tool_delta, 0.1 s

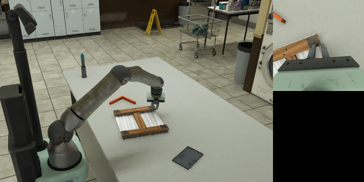R 124 877 1495, -1 94 33, 100 2 0, 19. Base. Camera 919, 0 45 89, 100 0 0

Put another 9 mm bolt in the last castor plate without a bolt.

R500499502500500500497 B500500500
